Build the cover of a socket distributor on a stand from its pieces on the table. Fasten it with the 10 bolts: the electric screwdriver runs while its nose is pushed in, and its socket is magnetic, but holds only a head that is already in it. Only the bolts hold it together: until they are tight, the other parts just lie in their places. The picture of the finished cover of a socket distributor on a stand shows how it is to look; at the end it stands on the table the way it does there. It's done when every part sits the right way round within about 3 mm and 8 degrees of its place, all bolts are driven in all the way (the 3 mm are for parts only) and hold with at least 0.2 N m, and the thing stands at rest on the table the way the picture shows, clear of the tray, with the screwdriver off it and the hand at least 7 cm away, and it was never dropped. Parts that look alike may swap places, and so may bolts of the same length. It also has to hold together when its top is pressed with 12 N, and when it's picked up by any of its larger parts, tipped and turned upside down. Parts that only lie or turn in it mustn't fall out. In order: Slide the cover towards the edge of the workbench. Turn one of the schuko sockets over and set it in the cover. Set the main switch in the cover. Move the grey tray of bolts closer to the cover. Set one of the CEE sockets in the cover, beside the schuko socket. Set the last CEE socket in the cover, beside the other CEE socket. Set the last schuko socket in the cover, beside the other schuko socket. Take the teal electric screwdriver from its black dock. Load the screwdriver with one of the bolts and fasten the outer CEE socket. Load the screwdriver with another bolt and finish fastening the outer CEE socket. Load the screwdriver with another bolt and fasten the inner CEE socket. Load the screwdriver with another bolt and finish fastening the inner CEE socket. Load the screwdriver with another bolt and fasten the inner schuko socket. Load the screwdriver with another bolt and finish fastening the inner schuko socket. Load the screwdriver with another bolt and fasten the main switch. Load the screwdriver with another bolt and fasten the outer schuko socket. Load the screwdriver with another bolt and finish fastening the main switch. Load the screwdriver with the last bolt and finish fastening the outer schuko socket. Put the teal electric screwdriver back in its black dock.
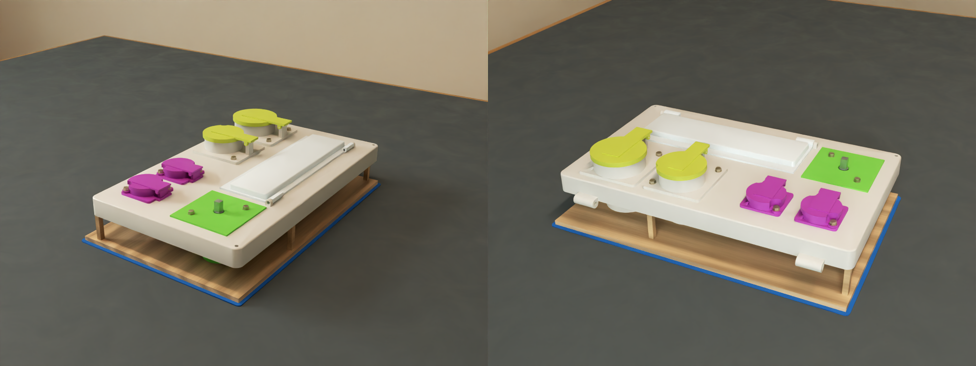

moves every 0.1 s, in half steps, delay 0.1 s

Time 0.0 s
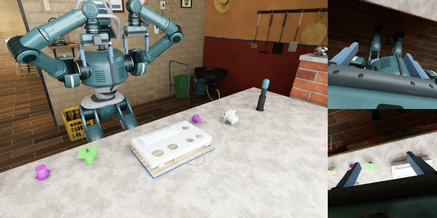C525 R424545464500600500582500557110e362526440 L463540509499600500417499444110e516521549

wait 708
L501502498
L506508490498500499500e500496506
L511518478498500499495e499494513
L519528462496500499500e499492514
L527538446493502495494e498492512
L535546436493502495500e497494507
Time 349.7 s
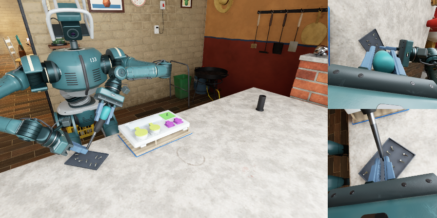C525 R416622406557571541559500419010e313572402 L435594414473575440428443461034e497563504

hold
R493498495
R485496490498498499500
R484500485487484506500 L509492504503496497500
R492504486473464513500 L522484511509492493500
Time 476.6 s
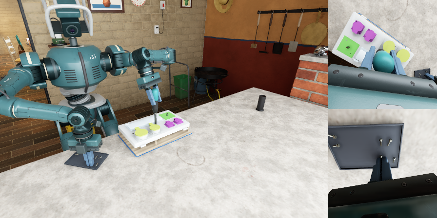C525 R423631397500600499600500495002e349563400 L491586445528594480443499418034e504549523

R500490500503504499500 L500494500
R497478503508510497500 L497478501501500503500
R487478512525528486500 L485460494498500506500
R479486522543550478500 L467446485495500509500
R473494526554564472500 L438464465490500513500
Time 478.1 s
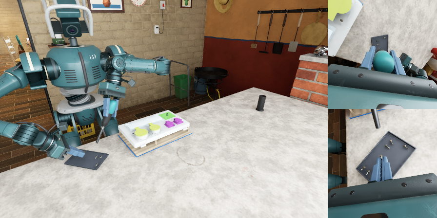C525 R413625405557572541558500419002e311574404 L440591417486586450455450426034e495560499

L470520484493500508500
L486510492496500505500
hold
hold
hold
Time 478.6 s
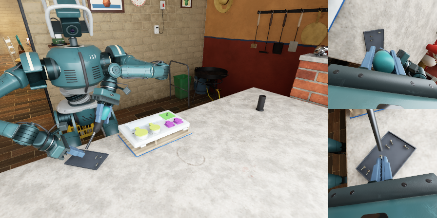C525 R413625405557572541559500419002e311574404 L436594415482583447457445428034e494563498

hold
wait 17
R502500501495496496500
R506498500488490491500
R506494500484484487500
R509494499481482484500
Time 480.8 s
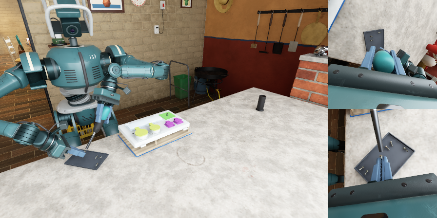C525 R414625405558571539564490424002e311575404 L436594415482583447457445428034e494563498

R509494499482484486500
R508492501487488490500e501494496
R506492502493494495500 Le500494500
R502492501 L500498500
R503494499
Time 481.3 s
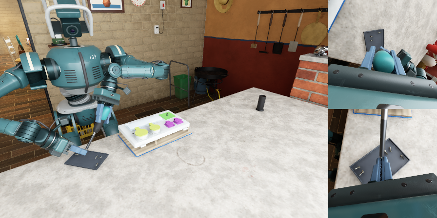C525 R415623405560571537569477432002e311573404 L436594415482583447457445428034e494562498

R505496498502502501500
R504496500512510507500
R500498504522518515500 L498500499503494503500
R498498506524520516500 L499504504523462518500
R496498505520518514500 L501504509543426532500
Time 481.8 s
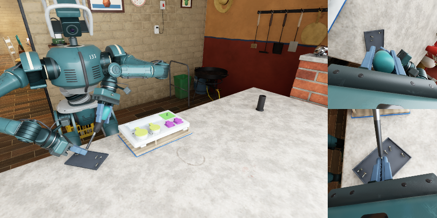C525 R415623405558571540563493422002e313573403 L436595416484586452469449419034e493561496

R497498503512512509500 L498506510552410537500
L498504512553406540500
L496502511552406537500
L495500509543422532500
L499500502507488505500
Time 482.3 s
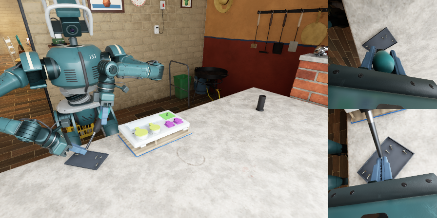C525 R415622405557572540558499419001e313572403 L435596419480597484555497417034e486561488

L502498494466556476500
L503496493449586465500
L503494493448592463500
L501496492448592463500
R500500500 L498494493450594463500
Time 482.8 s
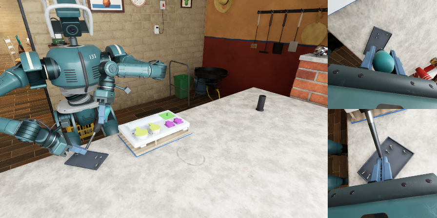C525 R415622405557571541559499419002e313572403 L436595416485588455481452414034e492562495

R502498501 L497494492451594462500
L493494495452586464500
L494496498472552478500
R502496501 L497498501492518493500
hold
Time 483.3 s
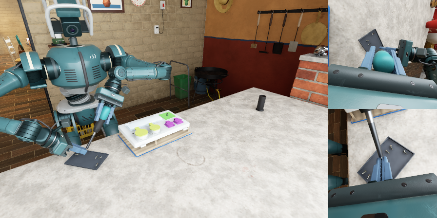C525 R415622405557572540559499419002e313572403 L435593414473574439429442461034e497565504

hold
hold
hold
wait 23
R500500500503500499515
R500500500503500499508
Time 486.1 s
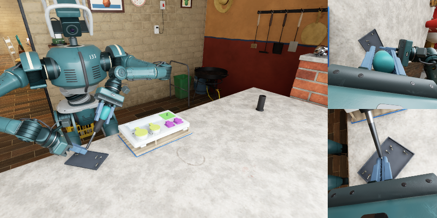C525 R416622405557571541559500419007e313572403 L435594415473575439429442460034e497565504

R500502500500500500500
hold
R494500498499502502500
R482498491499502504500
R475500492495508518500 L506492502501500498500
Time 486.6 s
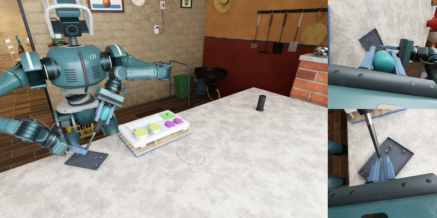C525 R414622404556572540558500418010e312572403 L435594415473575440429442460034e497565504

R478504502490520541500 L516482508501498496500
R479506509483530560500 L530470516504494495500
R477506515477536575500 L545458522509492493500
R475504516476540583500 L557446529510490491500
R471500519476542583500 L570438536513488490500
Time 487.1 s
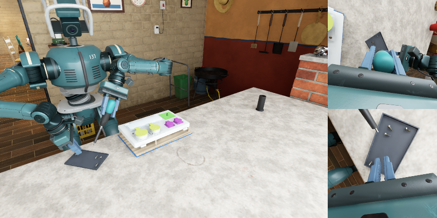C525 R408623407513598516528512405010e326560399 L445585419481580443428450453034e499558508

R472496521478540579500 L579440539516486487500
R476494518481534572500 L583444541517484485500
R481494516484528558500 L587454542517484485500
R486494514489520541500 L591464546517482483500
R493496508493512523500 L594474550519482484500e505468536
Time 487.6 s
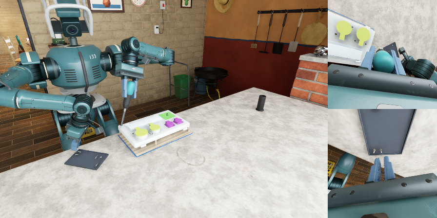C525 R402622412458591504493501400010e353556400 L468571431501590456430469436034e502547517

R497498503498504510500e518494505 L597484548520482482500
L599496549520482482500
L600510552520482482500
L594524550517484483500
L577532540514486486500
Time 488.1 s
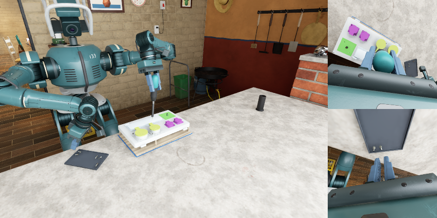C525 R402622412454589504491500400010e355555401 L495572445522594474439493421034e505543527

L553538529510490491500
L525536514506496496500
L506526507503498499500
L499510502
hold
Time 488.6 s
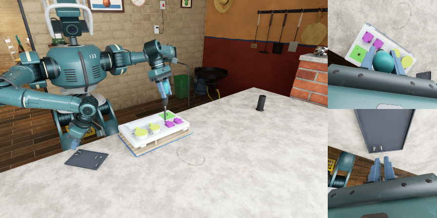C525 R402622412454589504491500400010e355555401 L502580449527594480442499418034e506546530

L500498500
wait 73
L500502500
L501510503
L503514503
L501514503
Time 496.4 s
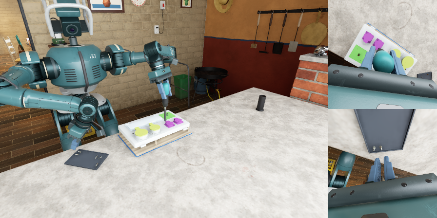C525 R402622412454589504491500400010e355555401 L503582449527594480442500418034e506547531

L499510502
hold
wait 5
L500502500
L500500500
L501500498
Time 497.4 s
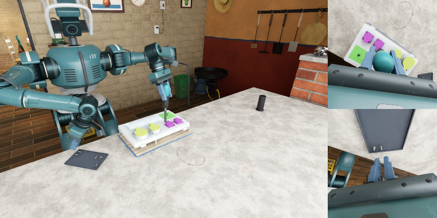C525 R402622412454589504491500400010e355555401 L503583449527594480442499418034e506547531

L500500496
L499502497
L499504502
hold
hold
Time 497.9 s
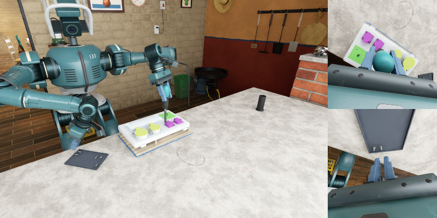C525 R402622412454589504491500400010e355555401 L503583449527594480442499418034e506548531

hold
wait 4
L498496499
L498498499
L500500500
hold
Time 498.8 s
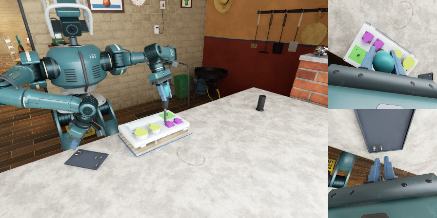C525 R402622412454589504491500400010e355555401 L503583449527594480442500418034e506548531

hold
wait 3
L499500502
L499504502
L500508500
L500510500
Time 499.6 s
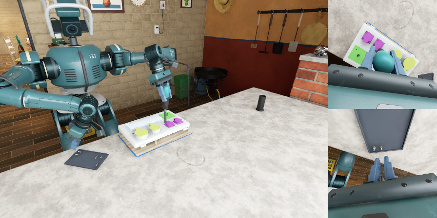C525 R402622412454589504491500400010e355555401 L503584449527594480442499418034e506548531

L498510499
L500510500
hold
hold
hold
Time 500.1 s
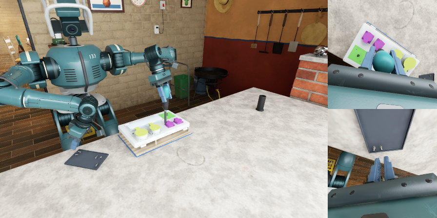C525 R402622413454589504491500400010e355555401 L503585449527594480443500418034e506548531

R500500500 Le501512498
L498510499
hold
hold
hold
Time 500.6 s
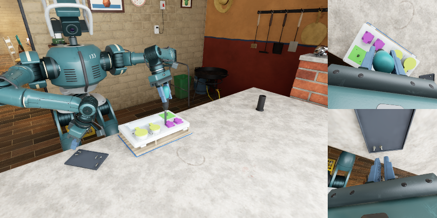C525 R402622413454589504491500400010e355555401 L503585449528594480443500418034e506550531

hold
hold
hold
R501510498
R501524498499502502500
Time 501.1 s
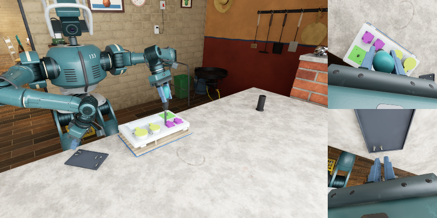C525 R402622412454589504491500400010e355555401 L503585449528594480443500418034e506550531

R498532499
R494534498
R493530497
R494520498500502500491
hold
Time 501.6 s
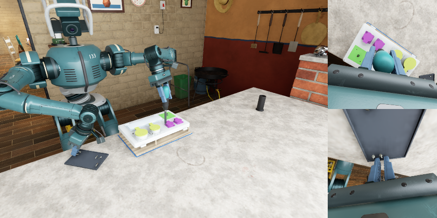C525 R401630412453588505490500401003e355559401 L503585449528594480443500418034e506550531

R500502500
hold
hold
R503500497
R507500494
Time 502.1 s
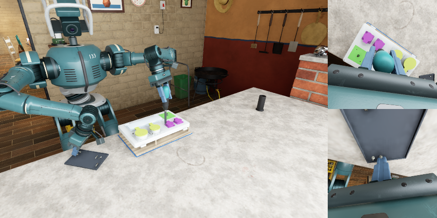C525 R401630412453588505490500401000e355559401 L503585449528594480443500418034e506550531

R509500493
R509500493
R507500494
R503500497501500498514
R503502499498500482508
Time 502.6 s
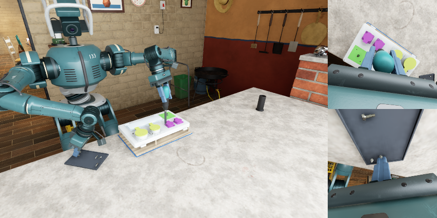C525 R402630410454589505490500401002e356559401 L503585449528594480443500418034e506550531

R503506499494500459500 L498510499
R503506499495500447500
R502508501496500445500
R502506501497500458500 L501510498
R500504500499500476494
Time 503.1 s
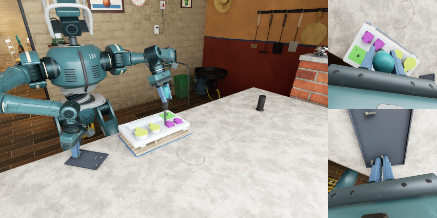C525 R403631410495600500490500401006e333559398 L503585449528594480443500418034e506550531

R501502498500500489500
hold
hold
hold
hold
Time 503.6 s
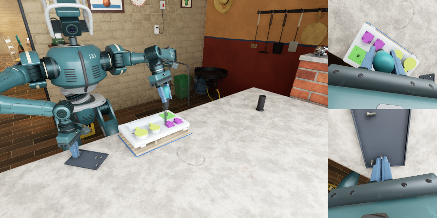C525 R403631410500600500490500401002e330560398 L503585449528594480443500418034e506550531

hold
hold
hold
hold
hold
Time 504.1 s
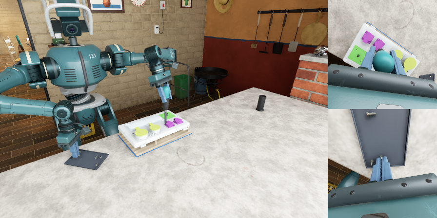C525 R403631410500600500490500401002e330560398 L503585449528594480443500418034e506550531

hold
hold
hold
hold
hold
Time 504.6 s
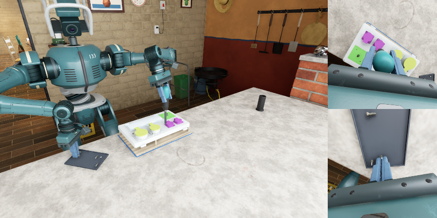C525 R403631410500600500490500401002e330560398 L503585449528594480443500418034e506550531

hold
hold
hold
hold
hold
